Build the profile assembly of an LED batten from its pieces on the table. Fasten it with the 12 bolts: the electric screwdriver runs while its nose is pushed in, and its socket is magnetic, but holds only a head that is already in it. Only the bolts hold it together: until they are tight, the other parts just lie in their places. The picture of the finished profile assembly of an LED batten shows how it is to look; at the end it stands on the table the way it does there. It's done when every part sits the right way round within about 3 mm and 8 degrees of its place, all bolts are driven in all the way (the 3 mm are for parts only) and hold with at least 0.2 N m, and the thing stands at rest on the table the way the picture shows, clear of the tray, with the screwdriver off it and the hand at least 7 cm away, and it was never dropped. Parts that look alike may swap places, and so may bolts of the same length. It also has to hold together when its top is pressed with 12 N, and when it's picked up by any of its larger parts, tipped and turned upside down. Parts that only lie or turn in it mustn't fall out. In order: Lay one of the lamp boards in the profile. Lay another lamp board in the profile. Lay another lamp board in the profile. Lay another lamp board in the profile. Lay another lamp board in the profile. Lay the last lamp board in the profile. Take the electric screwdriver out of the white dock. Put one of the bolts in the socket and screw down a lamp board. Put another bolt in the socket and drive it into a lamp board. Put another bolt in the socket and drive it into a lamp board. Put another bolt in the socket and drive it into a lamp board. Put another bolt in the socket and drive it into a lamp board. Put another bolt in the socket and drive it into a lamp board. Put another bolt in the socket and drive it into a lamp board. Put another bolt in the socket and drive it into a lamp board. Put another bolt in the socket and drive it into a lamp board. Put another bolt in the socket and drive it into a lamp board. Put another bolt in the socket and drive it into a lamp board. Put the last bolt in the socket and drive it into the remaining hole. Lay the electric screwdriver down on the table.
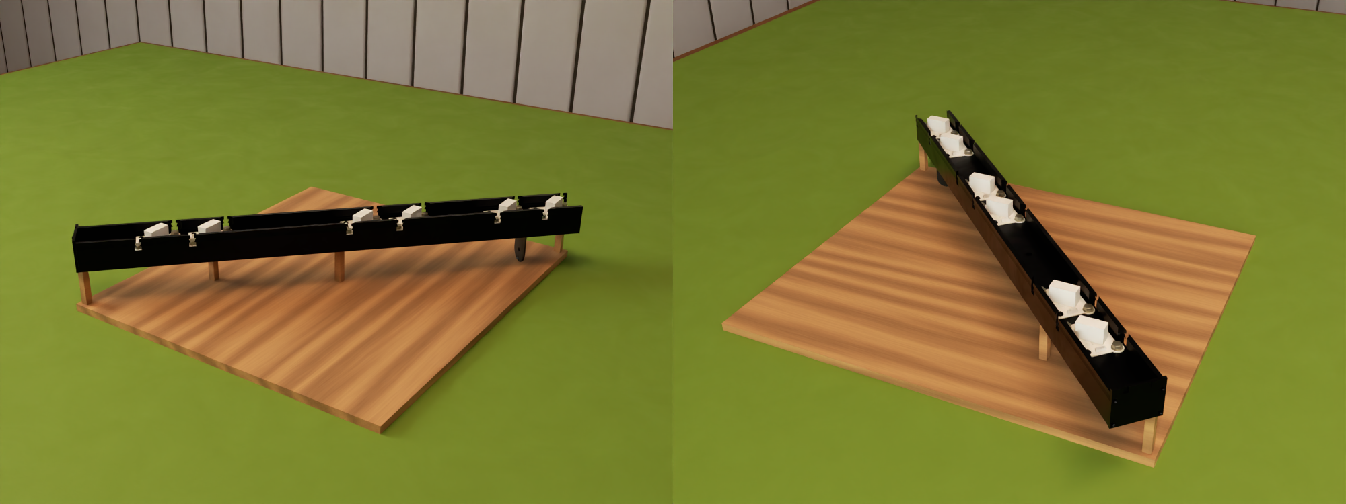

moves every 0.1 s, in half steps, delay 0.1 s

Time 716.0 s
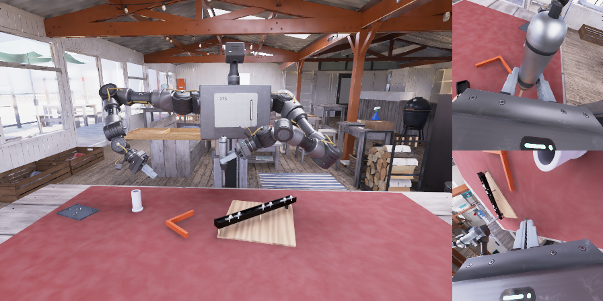C514 R419601524577562482443578526002e350511577 L491576510412548498497500600036e605570513

R551518494444462497500 L458496514
R553518496442464496500 L457494512
R553516496442466496500 L460494509
R554518494441468497500 L460494512
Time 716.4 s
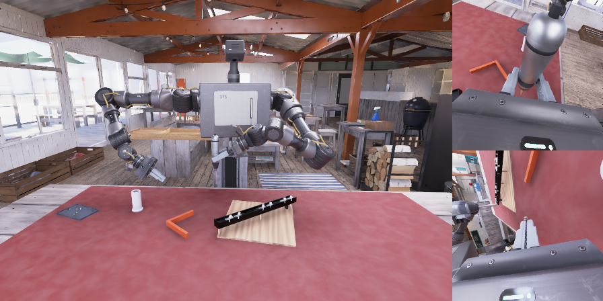C514 R429605523583552480445581479002e350516566 L482575512412548498497500600036e596571510

R554518494439470498500 L460494512
R555516496438470497500e509542438 L460494512
R554516497438472497500 L461494511
R554516497438474497500e514552450 L464494511
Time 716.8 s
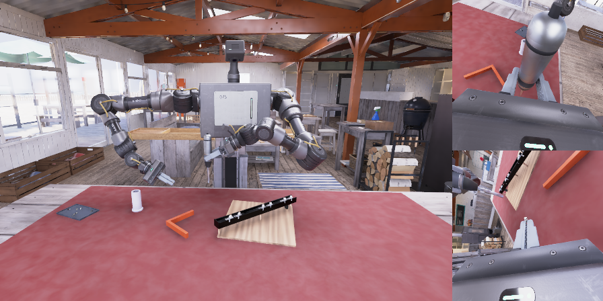C514 R440608522588542479455563437002e351524553 L474574514412548498497500600036e587571508

R554516494436476498500 L467494511
R554518497436478498500 L470500511
R554514494435480500500 L475506509
R551514494436482498500 L483512505
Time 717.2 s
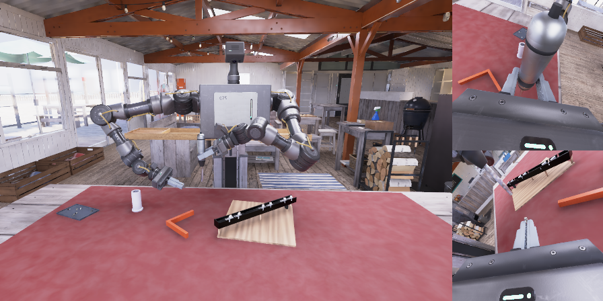C514 R451612520592531478468530410002e355536544 L467574516412548498497500600036e580572507

R557510491449486497500 L491516502
R564508490469492498500 L497516503
R561504490484496501500 L501514501
R549502491 L503510500
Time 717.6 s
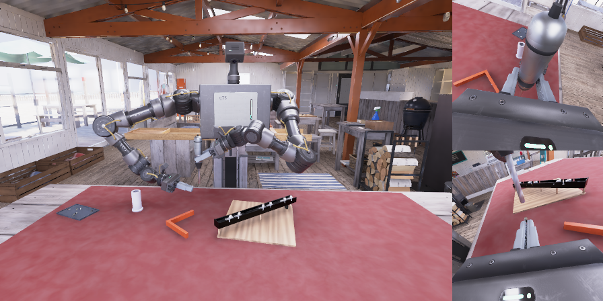C514 R463614519595523477477501403002e360546536 L465578517412548498497500600036e579575509

R530500494 L501506501
hold
hold
hold
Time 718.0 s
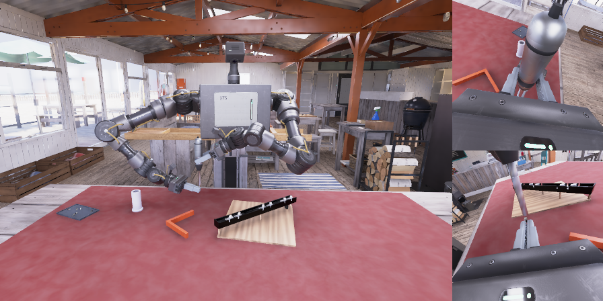C514 R468614517595523477477499403002e362548534 L465579517412548498497500600036e580576510

hold
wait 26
R500498500500500500509
R501496501
R503492500
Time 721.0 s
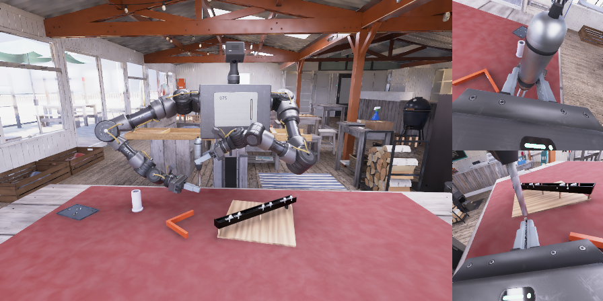C514 R468614518595523477477500403002e362548535 L465579517412548498497500600036e580576510

R503490500500500500509
R500492500500500500509
R500494500
R500496500
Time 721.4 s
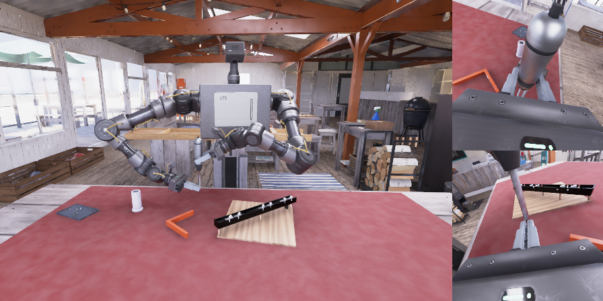C514 R468612518595523477477500403002e361547535 L465579517412548498497500600036e580576510

R501494499500500500509
hold
R501494499
R500494500500500500509
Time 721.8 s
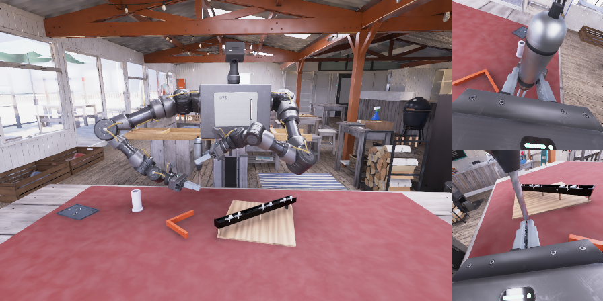C514 R468612517595523478477500403003e361546535 L465579517412547498497500600036e580576510

R500492500
R500494500
R500492500
R500492500500500497500
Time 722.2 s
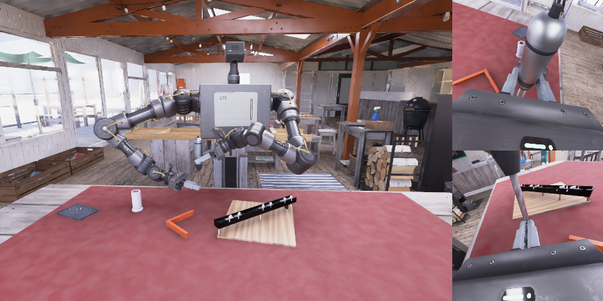C514 R468611517594524478477500403003e361546535 L465579517412547498497500600036e580576510

R501492501
R500500500500500500500 L501498501500500500500
R500500500
R500500500499500499500 L500500500
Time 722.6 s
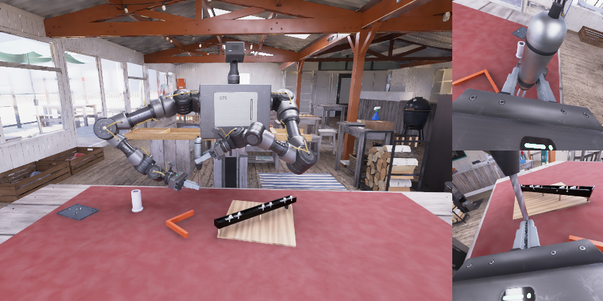C514 R468611517595524478477500403003e361546535 L465578517412547498497500600036e580576510

L500500500
hold
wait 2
R503496500499500493500
R503494500495500480500
